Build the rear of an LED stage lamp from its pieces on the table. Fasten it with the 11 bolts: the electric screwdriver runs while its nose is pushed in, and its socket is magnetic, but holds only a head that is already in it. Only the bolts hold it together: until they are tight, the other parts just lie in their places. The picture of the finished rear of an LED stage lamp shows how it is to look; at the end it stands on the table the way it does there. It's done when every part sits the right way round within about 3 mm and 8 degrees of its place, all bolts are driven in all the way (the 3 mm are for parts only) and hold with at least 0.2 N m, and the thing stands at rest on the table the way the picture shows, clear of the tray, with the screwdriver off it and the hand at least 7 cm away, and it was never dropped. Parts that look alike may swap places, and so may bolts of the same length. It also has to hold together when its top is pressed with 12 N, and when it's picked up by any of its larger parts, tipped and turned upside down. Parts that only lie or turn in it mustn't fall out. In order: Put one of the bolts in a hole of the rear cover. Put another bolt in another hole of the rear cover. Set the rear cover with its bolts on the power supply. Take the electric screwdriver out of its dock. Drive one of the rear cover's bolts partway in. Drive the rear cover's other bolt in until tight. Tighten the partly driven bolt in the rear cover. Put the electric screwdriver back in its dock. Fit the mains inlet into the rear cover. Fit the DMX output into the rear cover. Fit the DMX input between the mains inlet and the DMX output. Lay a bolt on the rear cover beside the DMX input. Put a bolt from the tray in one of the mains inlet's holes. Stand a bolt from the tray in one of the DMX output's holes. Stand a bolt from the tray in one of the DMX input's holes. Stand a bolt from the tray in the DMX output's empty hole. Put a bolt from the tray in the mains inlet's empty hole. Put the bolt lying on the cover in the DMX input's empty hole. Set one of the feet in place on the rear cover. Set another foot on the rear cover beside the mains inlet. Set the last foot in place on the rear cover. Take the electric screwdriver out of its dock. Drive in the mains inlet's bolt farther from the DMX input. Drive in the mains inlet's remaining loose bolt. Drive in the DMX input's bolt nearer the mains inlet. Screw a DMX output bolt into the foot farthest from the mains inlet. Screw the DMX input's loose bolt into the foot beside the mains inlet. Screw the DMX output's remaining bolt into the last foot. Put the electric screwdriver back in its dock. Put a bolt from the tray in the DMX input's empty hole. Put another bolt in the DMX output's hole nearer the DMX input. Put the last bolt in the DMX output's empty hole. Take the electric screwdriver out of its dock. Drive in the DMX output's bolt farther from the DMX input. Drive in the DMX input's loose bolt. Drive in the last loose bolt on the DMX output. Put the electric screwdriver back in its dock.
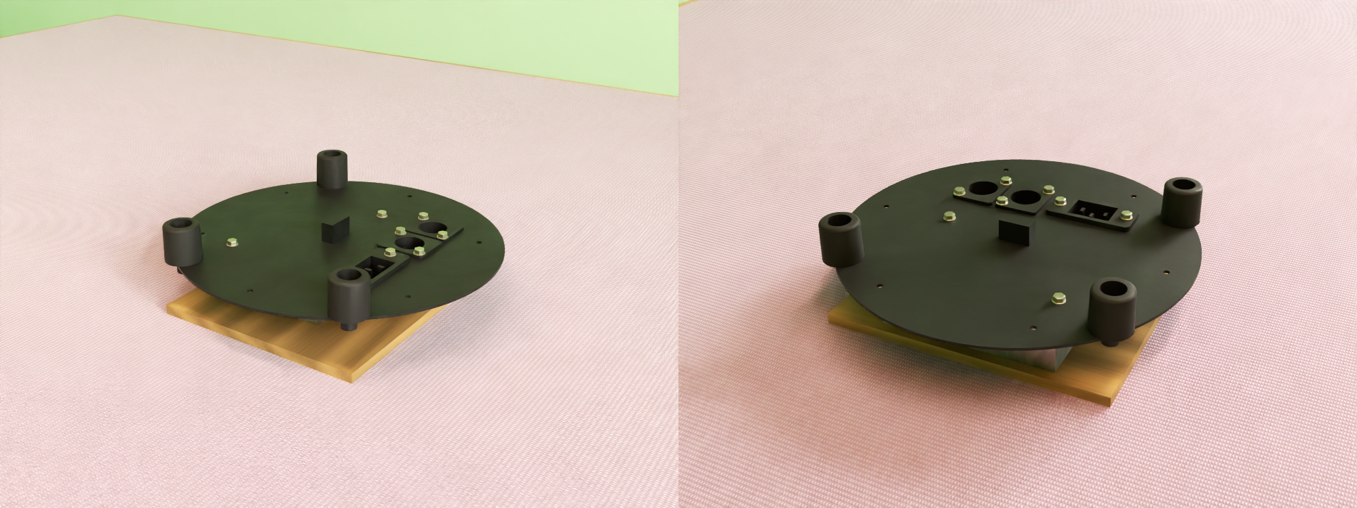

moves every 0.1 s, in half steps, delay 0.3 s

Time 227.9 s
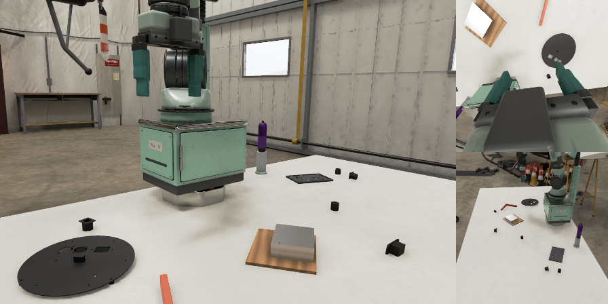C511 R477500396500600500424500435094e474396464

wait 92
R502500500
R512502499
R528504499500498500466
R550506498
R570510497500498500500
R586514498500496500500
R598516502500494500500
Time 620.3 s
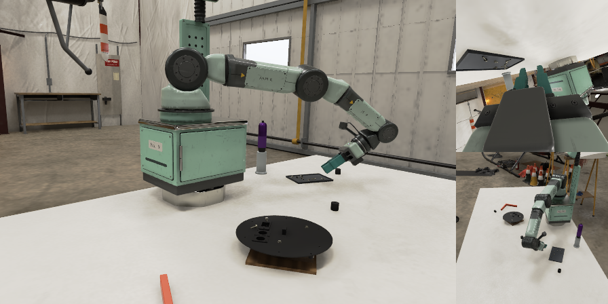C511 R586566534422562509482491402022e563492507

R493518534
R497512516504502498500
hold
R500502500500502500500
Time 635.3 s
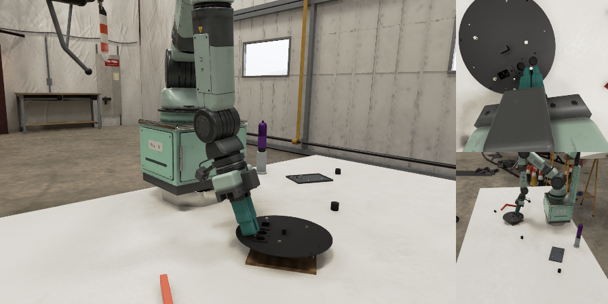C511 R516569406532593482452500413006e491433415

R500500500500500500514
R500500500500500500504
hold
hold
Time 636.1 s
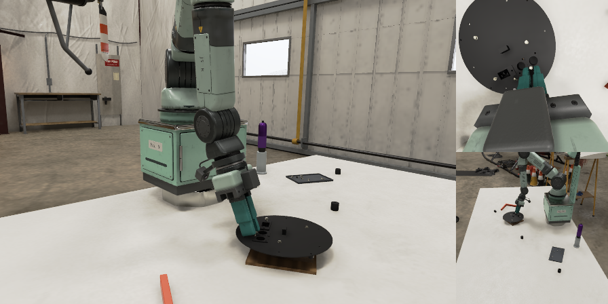C511 R516569406532593482451499413010e491433415

hold
hold
hold
hold
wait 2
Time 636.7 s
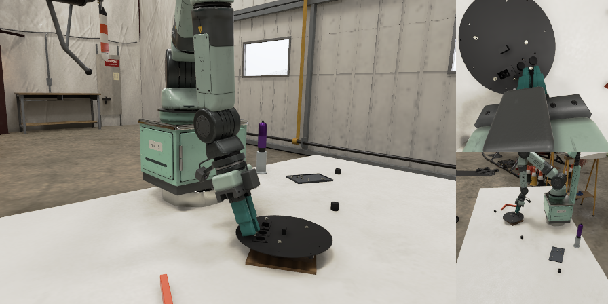C511 R516569406532593482451500413010e491433415

hold
hold
hold
hold
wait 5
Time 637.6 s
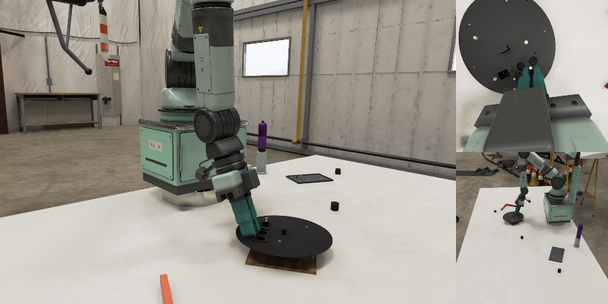C511 R516569406532593482452500413010e491433415

hold
hold
hold
hold
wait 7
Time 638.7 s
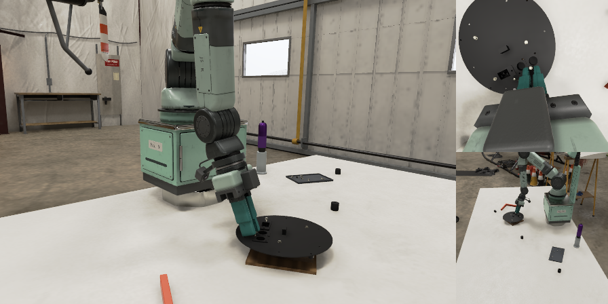C511 R516569406532593482451500413010e491433415

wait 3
R500496500
R500490500500500500512
R512480503
R526474507500500502500
R547474514502500504500
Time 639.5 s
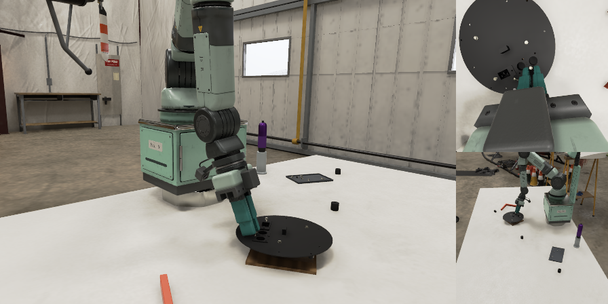C511 R516567406531593482451500413011e490432416

R567478523504500506500
R585482532504500506500
R594488540504500506500
R596492548504500508500
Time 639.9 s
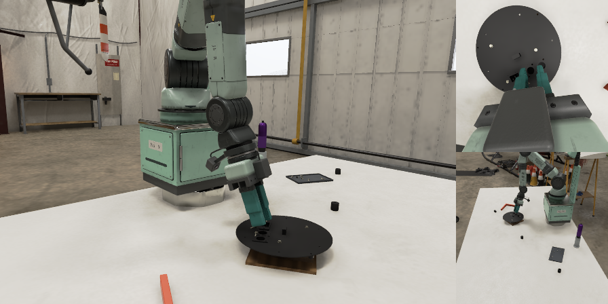C511 R526562409529594483452500413022e498426423

R594494552502500508500
R591496556502500506500
R587498560504498506500
R581498565504498508500
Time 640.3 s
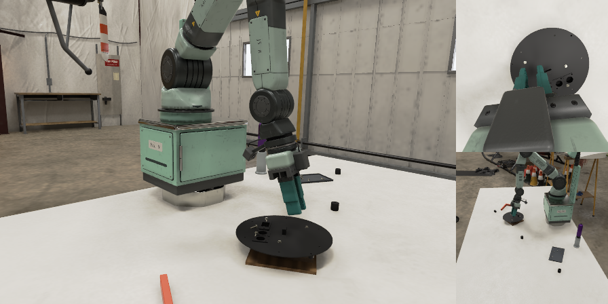C511 R546560419524596486451499413022e517424436

R579498571504500508500
R573498575504500506500
R568500579504500506500
R564504585504500506500
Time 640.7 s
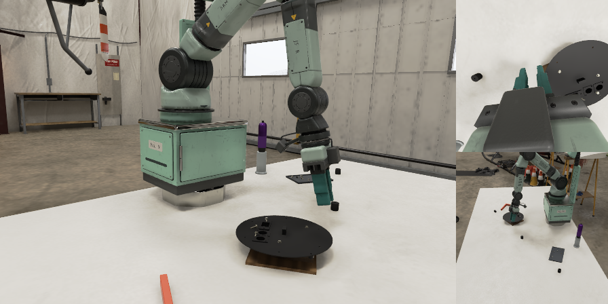C511 R564560433519598489452499412022e532425452

R560504587502500506500
R558504592502498508500
R552504590504498508500
R548506596504500506500
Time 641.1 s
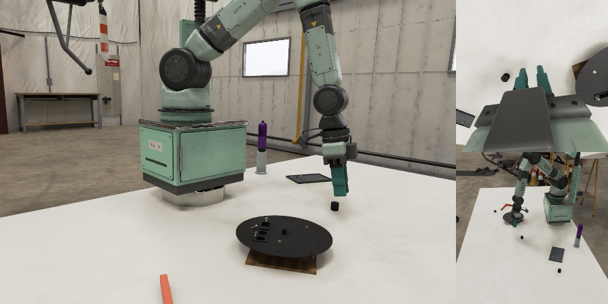C511 R578560451515599491452499412022e542427469

R542506596504500506500
R537506602504500506500
R533508603504500506500
R527508605504500506500
